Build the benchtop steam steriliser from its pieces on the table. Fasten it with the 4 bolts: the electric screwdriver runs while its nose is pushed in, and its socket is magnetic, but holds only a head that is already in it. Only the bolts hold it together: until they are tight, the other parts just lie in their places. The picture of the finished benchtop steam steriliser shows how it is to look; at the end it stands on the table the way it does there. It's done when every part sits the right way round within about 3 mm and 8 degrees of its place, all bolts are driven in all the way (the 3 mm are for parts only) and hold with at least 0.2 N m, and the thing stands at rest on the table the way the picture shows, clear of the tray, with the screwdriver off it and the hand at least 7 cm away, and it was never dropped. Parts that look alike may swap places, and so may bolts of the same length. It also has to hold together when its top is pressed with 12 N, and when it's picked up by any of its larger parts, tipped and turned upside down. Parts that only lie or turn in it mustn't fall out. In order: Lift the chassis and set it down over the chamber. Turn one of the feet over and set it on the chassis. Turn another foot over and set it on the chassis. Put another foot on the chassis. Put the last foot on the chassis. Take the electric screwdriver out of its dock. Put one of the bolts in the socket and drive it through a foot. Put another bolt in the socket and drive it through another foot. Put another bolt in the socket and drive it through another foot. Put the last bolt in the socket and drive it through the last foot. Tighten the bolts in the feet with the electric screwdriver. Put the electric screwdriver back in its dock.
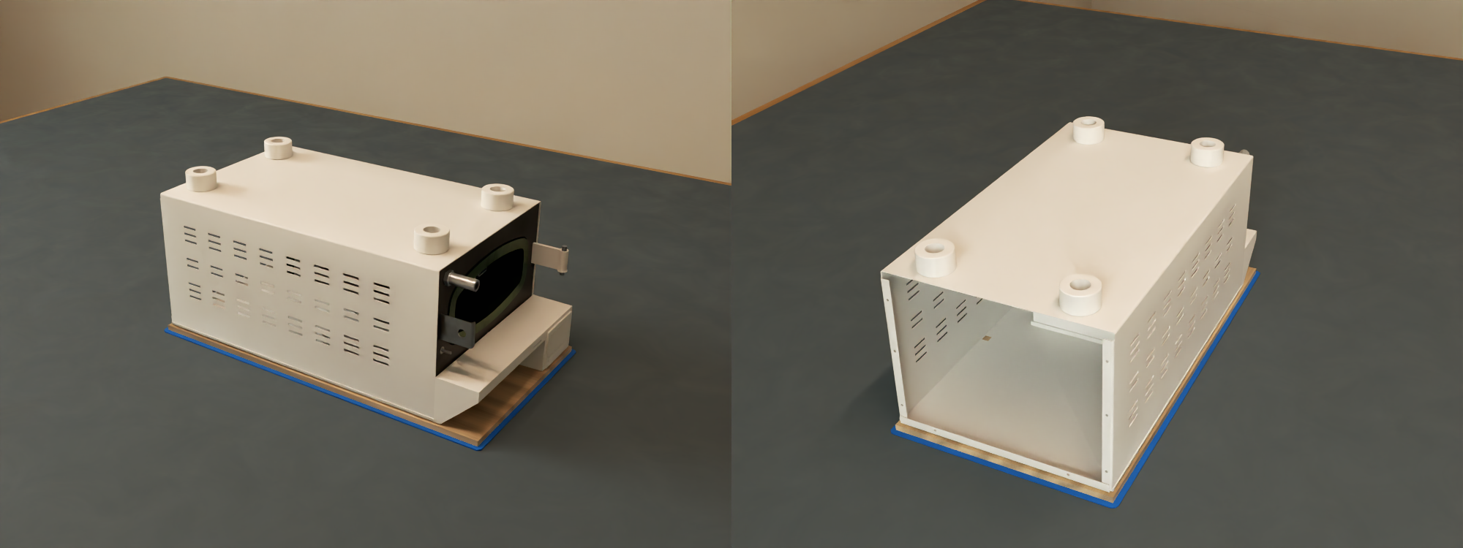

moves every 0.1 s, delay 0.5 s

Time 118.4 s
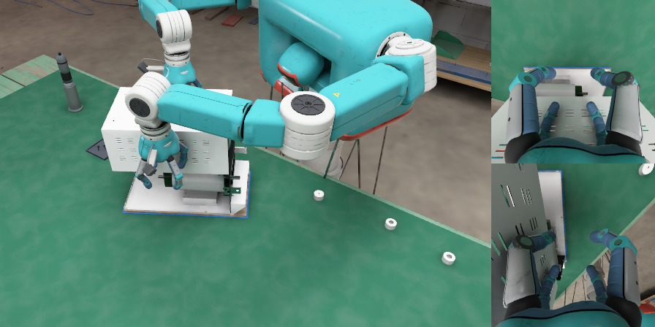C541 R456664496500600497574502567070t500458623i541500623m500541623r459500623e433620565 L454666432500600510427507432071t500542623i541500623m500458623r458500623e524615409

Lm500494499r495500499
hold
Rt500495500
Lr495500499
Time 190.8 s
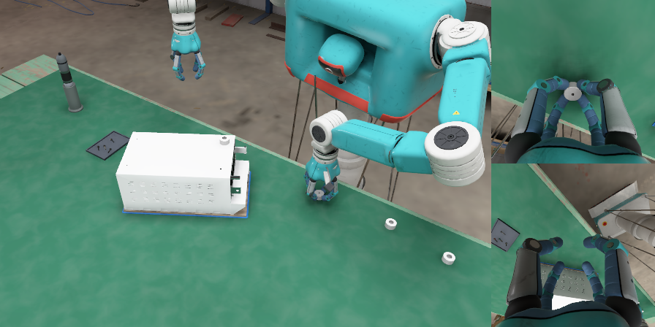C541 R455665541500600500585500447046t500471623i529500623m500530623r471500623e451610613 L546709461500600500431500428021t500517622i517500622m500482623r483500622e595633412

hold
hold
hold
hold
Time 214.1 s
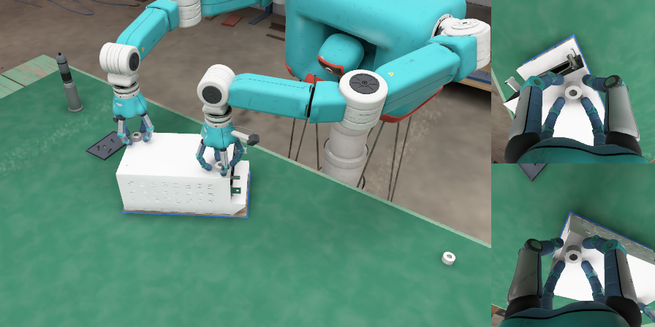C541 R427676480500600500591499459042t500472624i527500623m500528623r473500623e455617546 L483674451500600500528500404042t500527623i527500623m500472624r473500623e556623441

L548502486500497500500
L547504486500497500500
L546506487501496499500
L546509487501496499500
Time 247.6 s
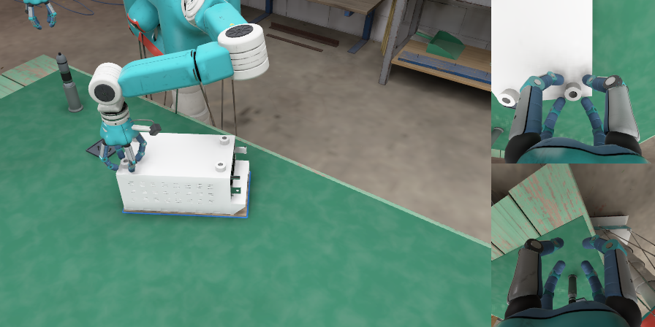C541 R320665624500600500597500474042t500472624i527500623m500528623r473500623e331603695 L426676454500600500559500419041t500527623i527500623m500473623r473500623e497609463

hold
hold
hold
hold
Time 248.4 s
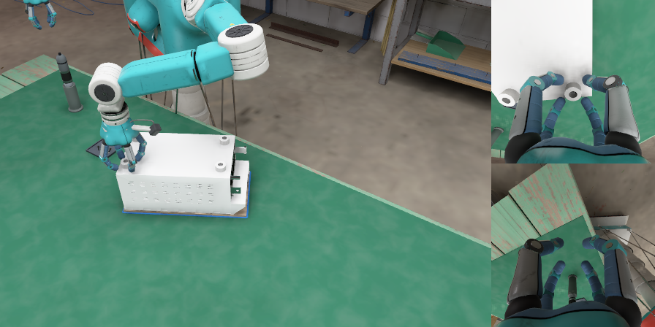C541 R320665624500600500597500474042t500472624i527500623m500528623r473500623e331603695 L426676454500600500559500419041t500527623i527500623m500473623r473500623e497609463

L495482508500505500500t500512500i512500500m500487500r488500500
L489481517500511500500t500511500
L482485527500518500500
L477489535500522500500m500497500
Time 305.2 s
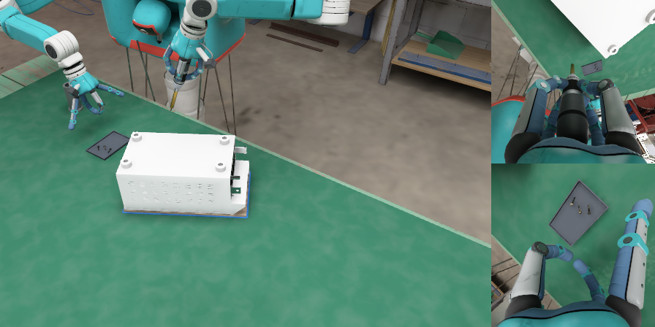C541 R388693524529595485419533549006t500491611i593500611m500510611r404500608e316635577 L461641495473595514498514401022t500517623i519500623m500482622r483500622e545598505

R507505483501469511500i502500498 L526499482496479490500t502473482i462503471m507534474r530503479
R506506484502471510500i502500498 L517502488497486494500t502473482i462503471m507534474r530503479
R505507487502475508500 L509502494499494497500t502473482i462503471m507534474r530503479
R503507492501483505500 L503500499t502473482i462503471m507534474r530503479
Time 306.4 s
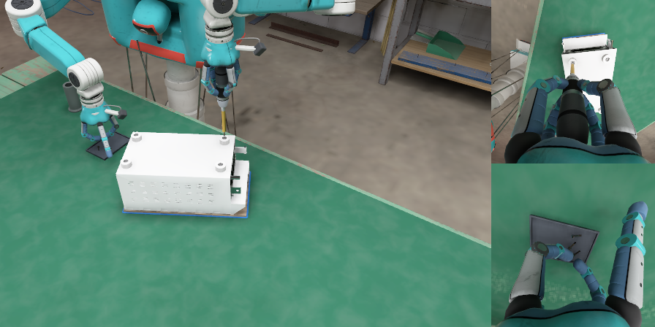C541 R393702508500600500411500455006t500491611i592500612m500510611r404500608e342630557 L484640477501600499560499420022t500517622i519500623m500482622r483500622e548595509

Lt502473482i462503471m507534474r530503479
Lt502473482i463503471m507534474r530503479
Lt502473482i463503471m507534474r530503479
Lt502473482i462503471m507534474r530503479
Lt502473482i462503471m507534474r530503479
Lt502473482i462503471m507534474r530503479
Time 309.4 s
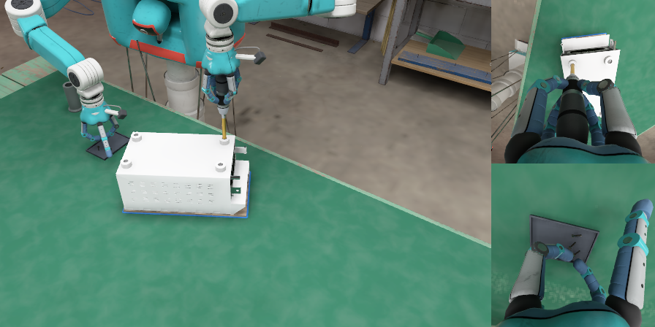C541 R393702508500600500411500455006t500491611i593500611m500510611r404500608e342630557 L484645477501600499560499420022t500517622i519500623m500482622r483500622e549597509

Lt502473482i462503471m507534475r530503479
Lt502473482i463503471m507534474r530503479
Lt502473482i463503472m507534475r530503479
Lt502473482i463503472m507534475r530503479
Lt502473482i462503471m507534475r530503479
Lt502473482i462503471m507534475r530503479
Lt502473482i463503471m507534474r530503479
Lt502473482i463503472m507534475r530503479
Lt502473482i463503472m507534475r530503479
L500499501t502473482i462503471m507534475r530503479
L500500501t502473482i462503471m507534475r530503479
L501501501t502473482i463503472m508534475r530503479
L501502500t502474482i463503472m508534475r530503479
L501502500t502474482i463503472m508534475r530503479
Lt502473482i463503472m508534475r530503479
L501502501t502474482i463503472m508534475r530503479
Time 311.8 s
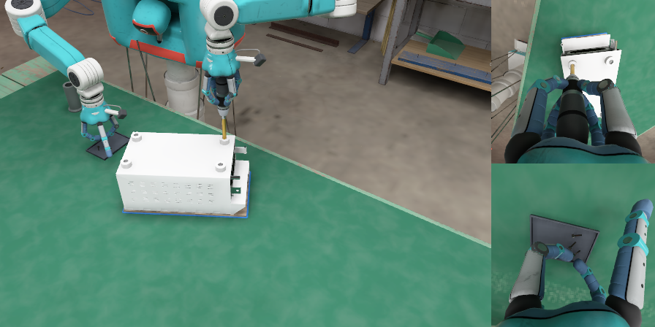C541 R393702508500600500411500455006t500491611i593500611m500510611r404500608e342630557 L484646477500600499560499420022t500517622i519500622m500482622r483500622e549597509

Lt502474482i463503472m508534475r530503479
Lt502474482i463503472m508534475r530503479
Lt502474482i463503472m508534475r530503479
L501502500t502474482i463503472m508534475r530503479
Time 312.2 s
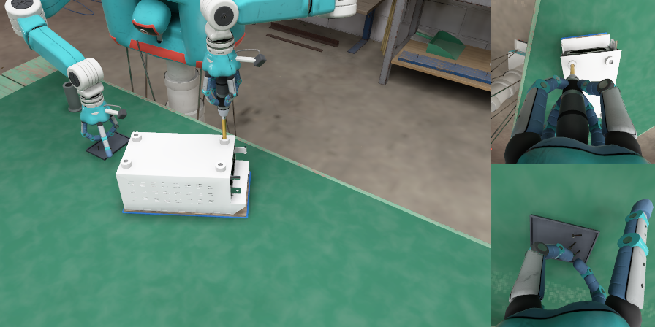C541 R393702508500600500411500455006t500491611i593500611m500510611r404500608e342630557 L484646477500600499560499420022t500517622i519500622m500482622r483500622e549597509

Lt502474482i463503472m508534475r530503479
Lt502474482i463503472m508534475r530503479
Lt502474483i463503472m508534475r530503479
L501503501t502474483i463503472m508534475r530503479
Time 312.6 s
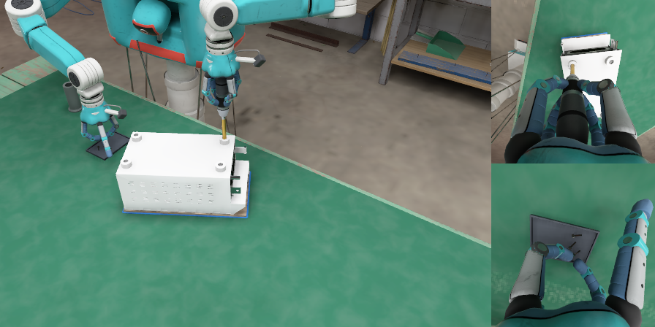C541 R393702508500600500411500455006t500491611i593500611m500510611r404500608e342630557 L484647477500600499560499420022t500517622i519500622m500482622r483500622e549597509

Lt502474482i463503472m508534475r530503479
L501502500t502474482i463503472m508534475r530503479
Lt502474482i463503472m508534475r530503479
Lt502474483i463503472m508534475r530503479
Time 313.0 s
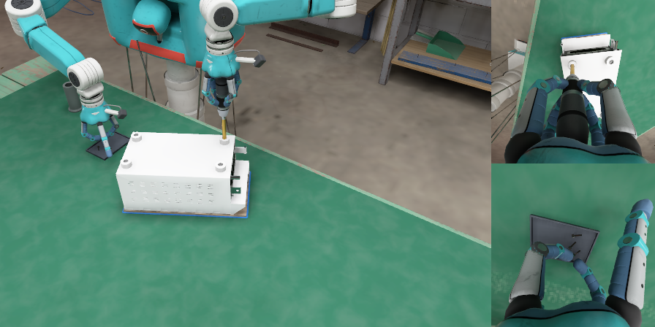C541 R393702508500600500411500455006t500491611i593500611m500510611r404500608e342630557 L484647477500600499560499420022t500517622i519500622m500482622r483500622e549597509

Lt502474483i463503472m508534475r530503479
L501502501t502474482i463503472m508534475r530503479
Lt502474482i463503472m508534475r530503479
Lt502474482i463503472m508534475r530503479
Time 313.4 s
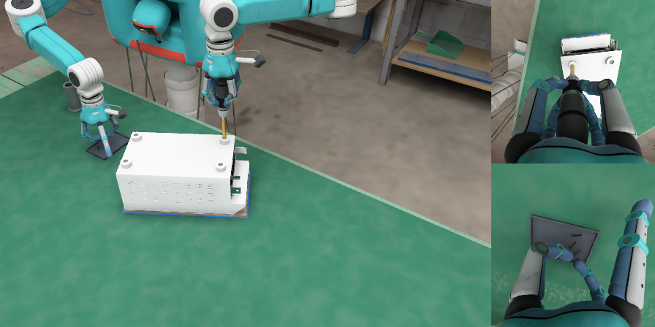C541 R393702508500600500411500455006t500491611i593500611m500510611r404500608e342630557 L484647477500600499560499420022t500517622i519500622m500482622r483500622e549597509

L501503500t502474483i463503472m508534475r530503479
Lt502474483i463503472m508534475r530503479
Lt502474483i463503472m508534475r530503479
Lt502474482i463503472m508534475r530503479
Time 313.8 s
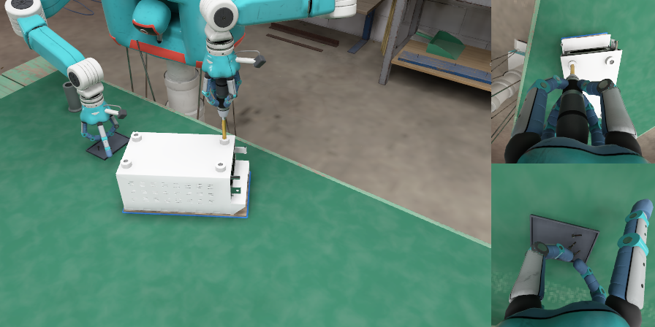C541 R393702508500600500411500455006t500491611i593500611m500510611r404500608e342630557 L484647477500600499560499420022t500517622i519500622m500482622r483500622e549597509

Lt502474482i463503472m508534475r530503479
Lt502474483i463503472m508534475r530503479
Lt502474483i463503472m508534475r530503479
Lt502474483i463503472m508534475r530503479
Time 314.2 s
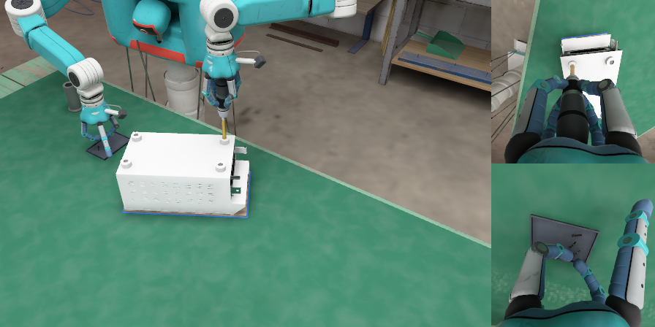C541 R393702509500600500411500455006t500491611i593500611m500510611r404500608e342630557 L484647477500600499560499420022t500517622i519500622m500482622r483500622e549597509

Lt502474482i463503472m508534475r530503479
L501503501t502474482i463503472m508534475r530503479
Lt502474483i463503472m508534475r530503479
L501502500t502474483i463503472m508534475r530503479
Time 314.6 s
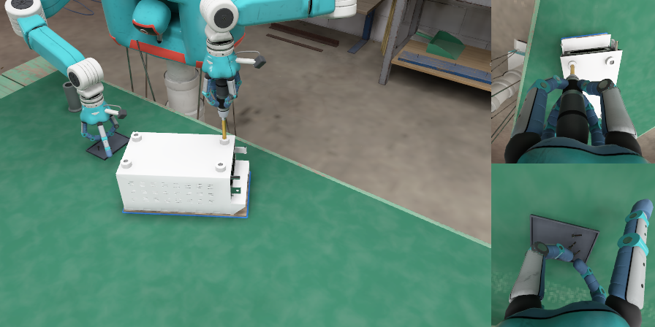C541 R393702508500600500411500455006t500491611i593500611m500510611r404500608e342630557 L484647477500600499560499420022t500517622i519500622m500482622r483500622e549597509

Lt502474483i463503472m508534475r530503479
Lt502474483i463503472m508534475r530503479
Lt502474482i463503472m508534475r530503479
L500503501t502474482i463503472m508534475r530503479
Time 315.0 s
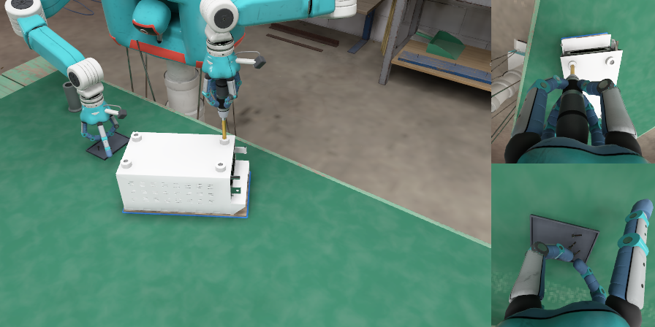C541 R393702509500600500411500455006t500491611i593500611m500510611r404500608e342630557 L484648477500600499560499420022t500517622i519500622m500482622r483500622e549597509

Lt502474483i463503472m508534475r530503479
Lt502474483i463503472m508534475r530503479
L501502500t502474483i463503472m508534475r530503479
Lt502474483i463503472m508534475r530503479
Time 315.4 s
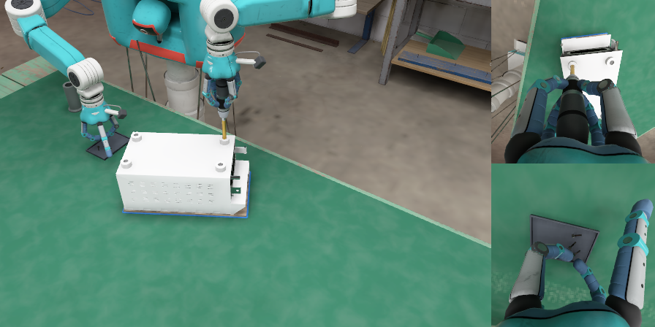C541 R393702508500600500411500455006t500491611i593500611m500510611r404500608e342630557 L484648477500600499560499420022t500517622i519500622m500482622r483500622e549597509

Lt502474482i463503472m508534475r530503479
Lt502474482i463503472m508534475r530503479
Lt502474482i463503472m508534475r530503479
Lt502474483i463503473m508534475r530503479
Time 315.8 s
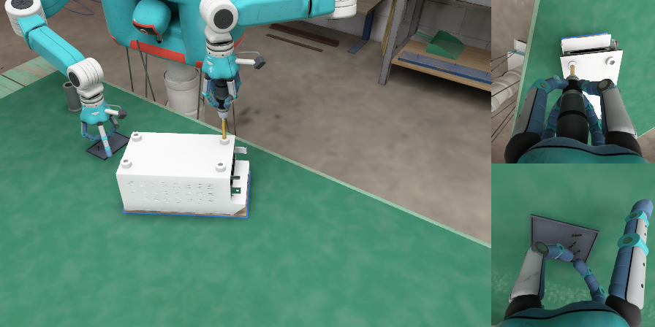C541 R393702508500600500411500455006t500491611i593500611m500510611r404500608e342630557 L484648477501600499560499420022t500517622i519500622m500482622r483500622e549597509

Lt502474483i463503473m508534475r530503479
Lt502474482i463503472m508534475r530503479
L501503501t502474482i463503472m508534475r530503479
Lt502474482i463503472m508534475r530503479
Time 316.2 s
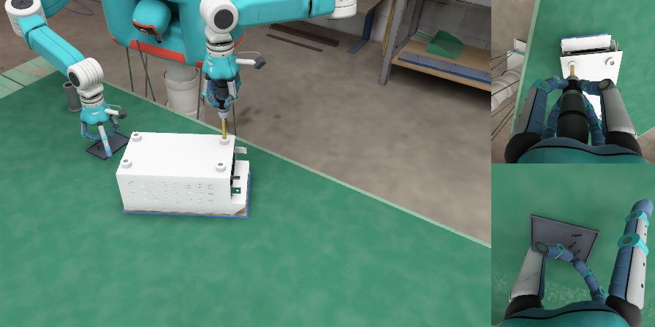C541 R393702508500600500411500455006t500491611i593500611m500510611r404500608e342630557 L484648477501600499560499420022t500517622i519500622m500482622r483500622e549597509

Lt502474483i463503473m508534475r530503479
Lt502474483i463503472m508534475r530504479
Lt502474483i463503472m508534475r530504479
Lt502474482i463503472m508534475r530504479
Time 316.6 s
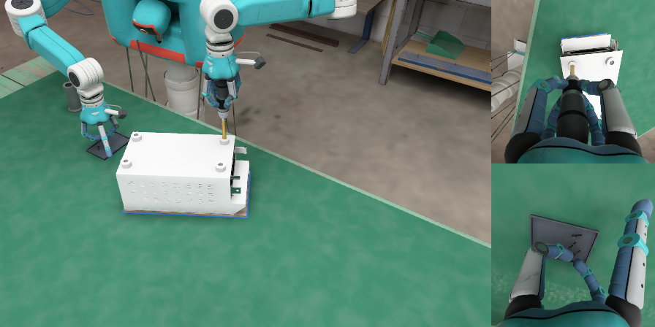C541 R393702508500600500411500455006t500491611i593500611m500510611r404500608e342630557 L484648477500600499560499420022t500517622i519500622m500482622r483500622e549597509

L501502500t502474482i463503472m508534475r530504479
L501500500t502474482i463503472m508534475r530504479
L501496501t502474483i463503472m508534475r530504479
L501489501t502474483i463503472m508534475r530504479
L501481500t502474483i463503472m508534475r530504479
L500472500t502474482i462503471m508534474r530504479
L500472501t502474483i463503472m508534475r530504479
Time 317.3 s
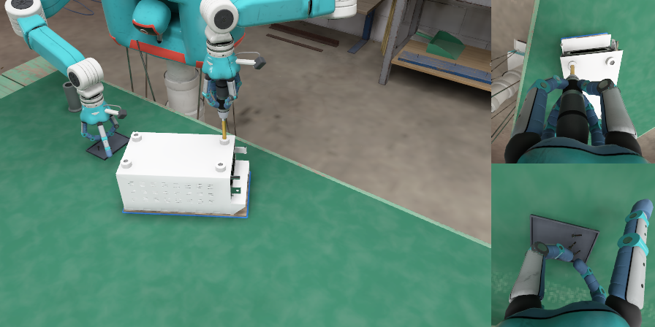C541 R393702509500600500411500455006t500491611i593500611m500510611r404500608e342630557 L484648477500600499560499420022t500517622i519500622m500482622r483500622e549597509

L500479501t502474483i463503472m508534475r530504479
L500486501t502474483i463503472m508534475r530504479
Lt502474483i463503472m508534475r530504479
Lt502474483i462503472m508534475r530504479
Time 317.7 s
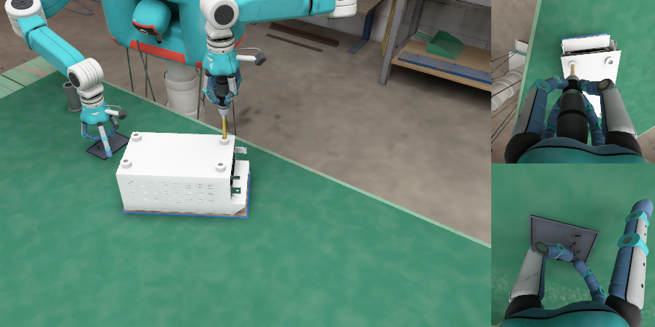C541 R393702508500600500411500455006t500491611i593500611m500510611r404500608e342630557 L484641477501600499560499420022t500517622i519500623m500482622r483500622e549596509

Lt502474482i462503471m508534475r530504479
Lt502474483i463503472m508534475r530504479
Lt502474483i463503472m508534475r530504479
Lt502474483i462503471m508534475r530504479
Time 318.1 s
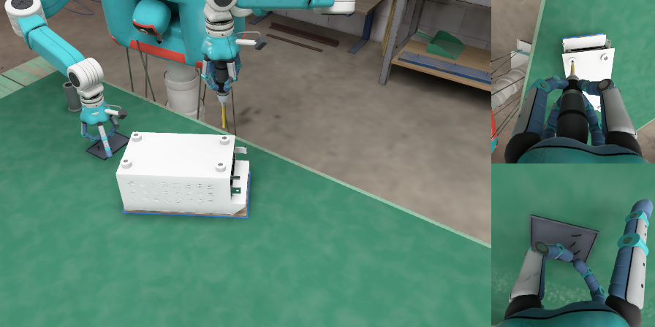C541 R393702508500600500411500455006t500491611i593500611m500510611r404500608e342630557 L484635477501600499559499420022t500517622i519500623m500482622r483500622e548595509

Lt502474483i462503471m508534475r530504479
Lt502474483i462503471m508534475r530504479
R501501501 Lt502474483i463503472m508534475r530504479
R501506501 Lt502474483i463503472m508534475r530504479
R500512500 Lt502474483i462503471m508534475r530504479
R500516500 Lt502474483i462503471m508534475r530504479
R501516501 Lt502474483i462503471m508534475r530504479
R501512502 Lt502474483i463503472m508534475r530504479
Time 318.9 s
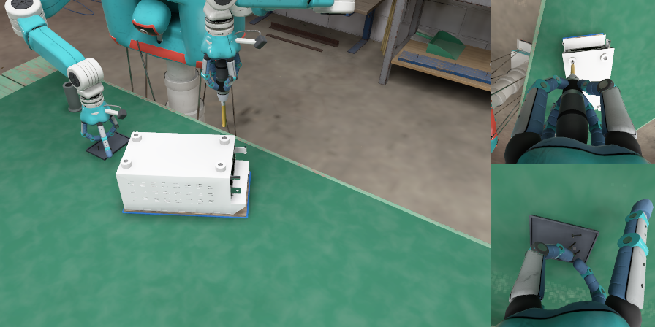C541 R393703508500600500411500455006t500491611i593500611m500510611r404500608e342630557 L484635477501600499560499420022t500517622i519500623m500482622r483500622e548595509

R502507502 Lt502474483i463503472m508534475r530504479
R504503502 Lt502474483i462503471m508534475r530504479
R506500503 Lt502474483i462503471m508534475r530504479
R506499504 Lt502474483i462503471m508534475r530504479
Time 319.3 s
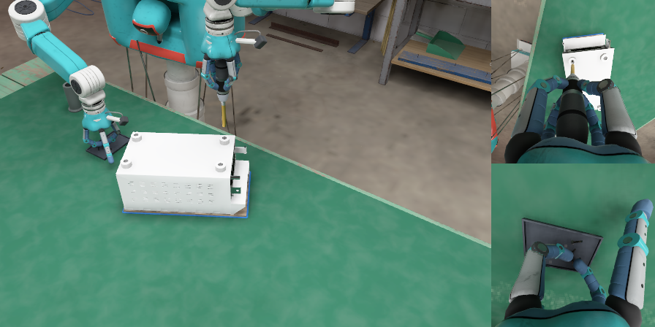C541 R393710508500600500411500455006t500491611i593500611m500510611r404500608e344634557 L484635477501600499560499420022t500517622i519500623m500482622r483500622e548595509

R505499503 Lt502474483i463503472m508534475r530504479
R503499502t500499500 Lt502474483i463503472m508534475r530504479
R502499502 Lt502474483i462503471m508534475r530504479
Lt502474483i462503471m508534475r530504479
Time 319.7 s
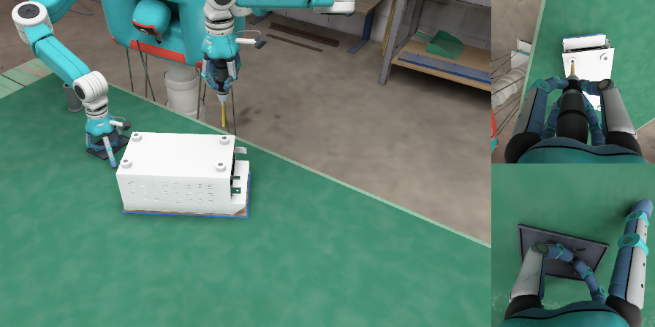C541 R395712509500600500411500455006t500491611i593500611m500510611r404500608e345636557 L484635477501600499560499420022t500517622i519500623m500482622r483500622e548595509

Lt502474483i462503471m508534475r530504479
Lt502474483i463503472m508534475r530504479
Lt502474483i463503472m508534475r530504479
Rt500499501 Lt502474483i462503471m508534475r530504479
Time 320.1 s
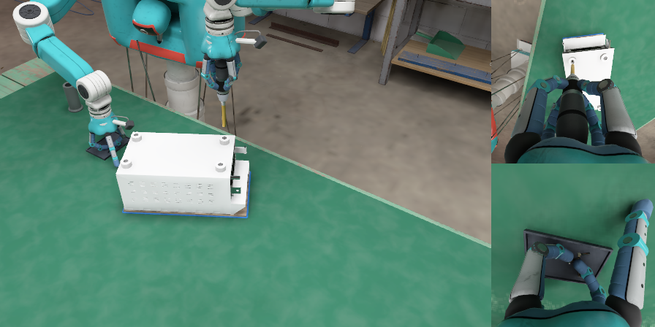C541 R396712510500600500411500455006t500491611i593500611m500510611r404500608e346636557 L484635477501600499560499420022t500517622i519500623m500482622r483500622e548595509

R501500501 Lt502474483i462503471m508534475r530504479
Rm500500501 Lt502474483i462503471m508534475r530504479
R500501501 Lt502474483i463503471m508534475r530504479
Rt500502501m500497501 Lt502474483i463503472m508534475r530504479
Rt500504501m500496501 Lt502474483i462503471m508534475r530504479
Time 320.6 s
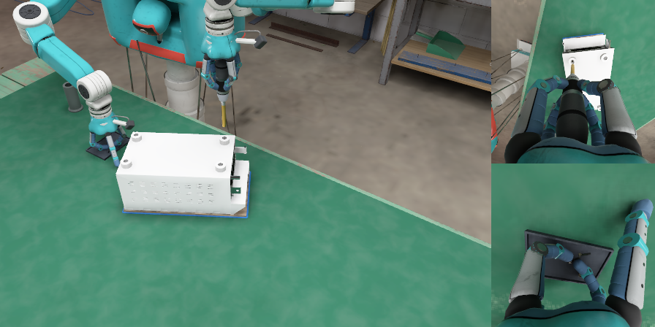C541 R396712510500600500411500455006t500490611i593500611m500510611r404500608e346636557 L484635477501600499560499420022t500517622i519500623m500482622r483500622e548595509

Rm500496501 Lt502474483i462503471m508534475r530504479
Rt500504501m500496501 Lt502474483i462503471m508534475r530504479
Rt500500499m500498499 Lt502474483i463503471m508534475r530504479
Rt500502497i501500499m500495496r502500502 Lt502474483i463503471m508534475r530504479
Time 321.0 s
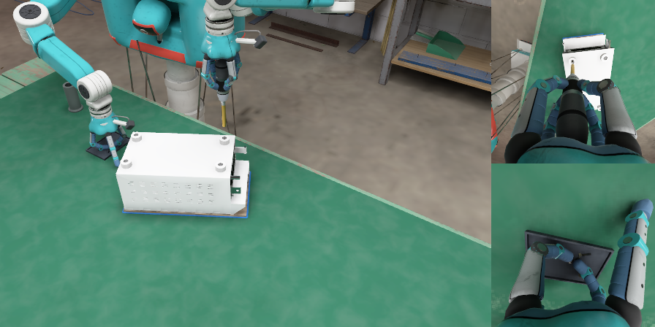C541 R396712510500600500411500455004t500491611i593500611m500509611r404500608e346636557 L484635477501600499560499420022t500517622i519500623m500482622r483500622e548595509

Ri499500501r504500503 Lt502474483i462503471m508534475r530504479
Rt500504498i498500501r505500504 Lt502474483i462503471m508534475r530504479
Ri498500501r505500504 Lt502474483i462503471m508534475r530504479
Rt500503499i499500501r504500503 Lt502474483i463503471m508534475r530504479
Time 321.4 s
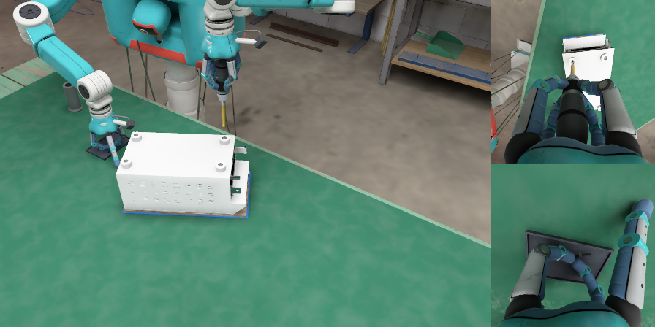C541 R396712510500600500411500455000t500494611i593500611m500506611r404500608e346636557 L484635477501600499560499420022t500517622i519500623m500482622r483500622e548595509

Ri495500503r504500503 Lt502474483i463503471m508534475r530504479
Rr504500503 Lt502474483i462503471m508534475r530504479
Ri497500502 Lt502474483i462503471m508534475r530504479
Ri496500503r504500503 Lt502474483i462503471m508534475r530504479
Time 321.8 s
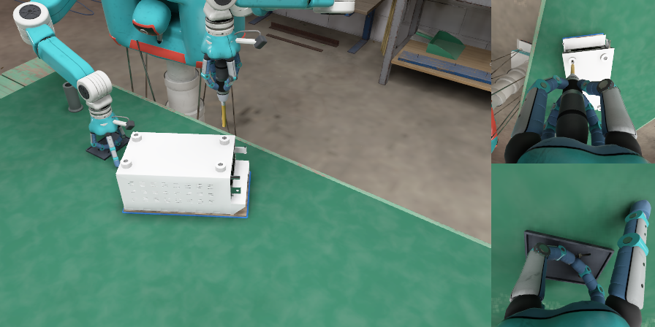C541 R396712510500600500411500455000t500494610i591500613m500505610r408500611e346636557 L484635477501600499560499420022t500517622i519500623m500482622r483500622e548595509

Rm500495497r505500503 Lt502474483i463503471m508534475r530504479
Lt502474483i463503471m508534475r530504479
Lt502474483i462503471m508534475r530504479
Ri497500502 Lt502474483i462503471m508534475r530504479
Rr503500502 Lt502474483i462503471m508534475r530504479
Rm500494496 Lt502474483i463503471m508534475r530504479
Rt500504498i496500503m500493496r504500503 Lt502474483i463503471m508534475r530504479
Ri495500503 Lt502474483i462503471m508534475r530504479
Ri494500504m500492495r506500503 Lt502474483i462503471m508534475r530504479
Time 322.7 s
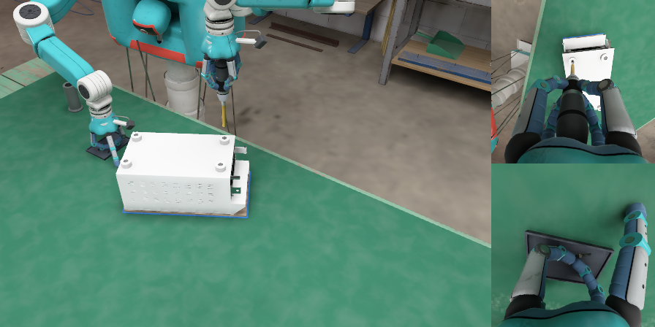C541 R396712510500600500411500455000t500495610i588500615m500505611r412500615e346636557 L484635477501600499560499420022t500517622i519500623m500482622r483500622e548595509

Rt500505497m500492494r506500504 Lt502474483i462503471m508534475r530504479
Lt502474483i463503471m508534475r530504479
Rr506500503 Lt502474483i463503471m508534475r530504479
Lt502474483i462503471m508534475r530504479
Ri494500504r506500503 Lt502474483i462503471m508534475r530504479
Lt502474483i462503471m508534475r530504479
Rr504500503 Lt502474483i463503471m508534475r530504479
Lt502474483i463503471m508534475r530504479
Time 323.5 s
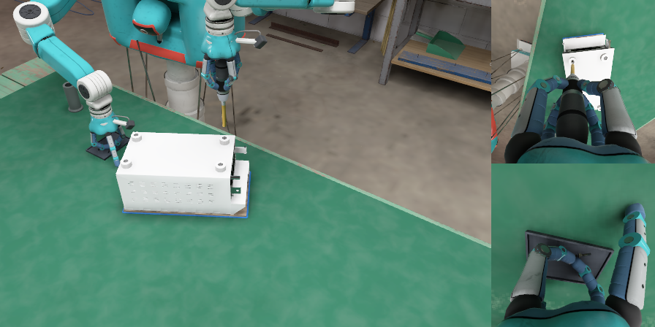C541 R396712510500600500411500455000t500495610i588500615m500505611r413500616e346636557 L484635477501600499560499420022t500517622i519500623m500482622r483500622e548595509

Lt502474483i462503471m508534475r530504479
Rr506500503 Lt502474483i462503471m508534475r530504479
Lt502474483i462503471m508534475r530504479
Lt502474483i463503471m508534475r530504479
Rr505500503 Lt502474483i463503471m508534475r530504479
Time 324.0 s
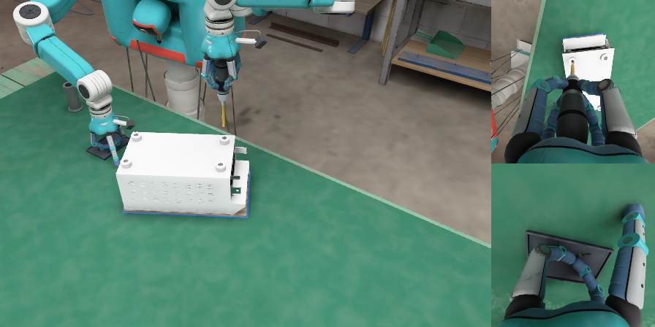C541 R396712510500600500411500455000t500495610i587500616m500505611r414500616e346636557 L484635477501600499560499420022t500517622i519500623m500482622r483500622e548595509

Rr504500503 Lt502474483i462503471m508534475r530504479
Lt502474483i462503471m508534475r530504479
Rr505500503 Lt502474483i462503471m508534475r530504479
Rr506500503 Lt502474483i463503471m508534475r530504479
Lt502474483i463503471m508534475r530504479
Rt500503498i495500503m500494496r505500503 Lt502474483i462503471m508534475r530504479
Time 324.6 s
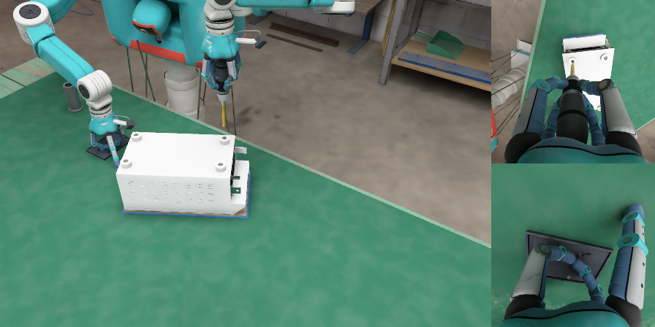C541 R396712510500600500411500455000t500495610i587500616m500505611r414500616e346636557 L484635477501600499560499420022t500517622i519500623m500482622r483500622e548595509

Rt500502499i497500502m500495497r503500502 Lt502474483i462503471m508534475r530504479
Ri498500501r502500501 Lt502474483i462503471m508534475r530504479
Lt502474483i463503471m508534475r530504479
Ri498500501r501500501 Lt502474483i463503471m508534475r530504479
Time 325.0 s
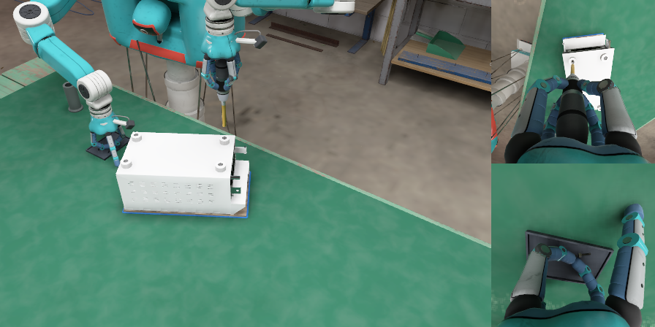C541 R396712510500600500411500455000t500495610i587500616m500505610r415500616e346636557 L484635477501600499560499420022t500517622i519500623m500482622r483500622e548595509

Lt502474483i462503471m508534475r530504479
Ri497500502r501500501 Lt502474483i462503471m508534475r530504479
Rr502500502 Lt502474483i462503471m508534475r530504479
Rm500495496 Lt502474483i463503471m508533475r530504479
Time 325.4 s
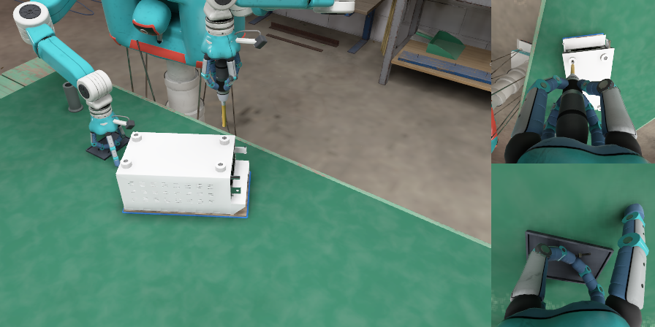C541 R396712510500600500411500455000t500495610i587500615m500505611r414500616e346636557 L484635477501600499560499420022t500517622i519500623m500482622r483500622e548595509

Lt502474483i463503471m508533475r530504479
R500502501r502500501 Lt502474483i462503471m508533475r530504479
Lt502474483i462503471m508534475r530504479
Lt502474483i462503471m508533475r530504479
Lt502474483i463503471m508533475r530504479
